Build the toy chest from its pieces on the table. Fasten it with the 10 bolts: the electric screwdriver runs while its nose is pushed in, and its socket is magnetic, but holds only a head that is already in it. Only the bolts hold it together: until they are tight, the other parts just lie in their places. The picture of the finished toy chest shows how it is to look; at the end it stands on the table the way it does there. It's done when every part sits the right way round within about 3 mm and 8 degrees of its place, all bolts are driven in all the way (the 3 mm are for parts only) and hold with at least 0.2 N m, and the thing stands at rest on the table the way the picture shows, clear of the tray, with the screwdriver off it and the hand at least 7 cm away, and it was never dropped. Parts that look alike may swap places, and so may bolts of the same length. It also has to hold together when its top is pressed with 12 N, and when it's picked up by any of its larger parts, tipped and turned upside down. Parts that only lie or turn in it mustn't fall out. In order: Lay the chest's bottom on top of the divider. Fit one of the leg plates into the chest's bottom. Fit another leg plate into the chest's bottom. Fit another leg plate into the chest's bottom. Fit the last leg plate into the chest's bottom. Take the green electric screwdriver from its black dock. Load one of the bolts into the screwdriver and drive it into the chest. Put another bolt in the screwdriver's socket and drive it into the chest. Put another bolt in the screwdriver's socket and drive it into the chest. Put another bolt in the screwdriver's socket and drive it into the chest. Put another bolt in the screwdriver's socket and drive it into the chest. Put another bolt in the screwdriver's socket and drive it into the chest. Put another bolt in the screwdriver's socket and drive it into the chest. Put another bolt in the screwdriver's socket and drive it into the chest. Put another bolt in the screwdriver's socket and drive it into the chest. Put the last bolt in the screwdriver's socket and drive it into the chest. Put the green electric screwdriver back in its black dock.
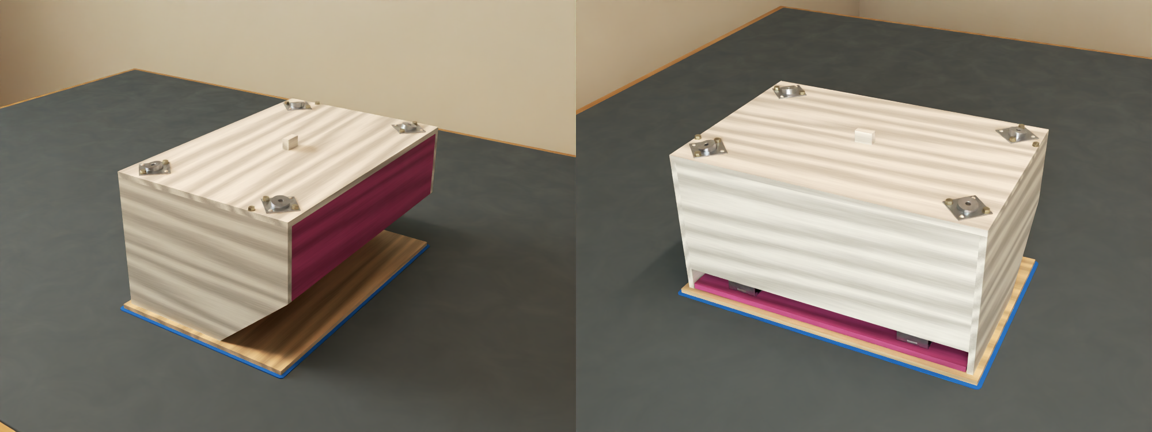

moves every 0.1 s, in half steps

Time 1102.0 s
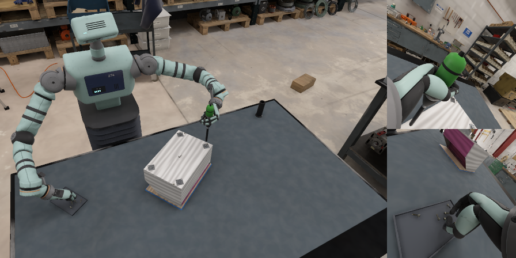C543 R370777419496598520600504503001t515530590i515550591m505537562e313730467 L520696470418520446444494582000t512466603i517461604m504463601e520704583

R520500496498430504500
R520504494498434504500
R518506496498442504500
R514506498498454504500
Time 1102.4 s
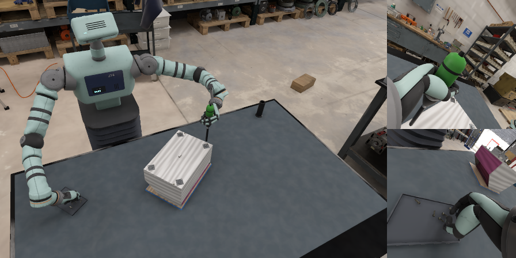C543 R374778417484598514585506552001t515530590i515550591m505537562e330725458 L520696470418520446444494582000t512466603i517461604m504463601e520704583

R510504498498468504500
R506504500498480502500
R502502502498490500500
R498498502
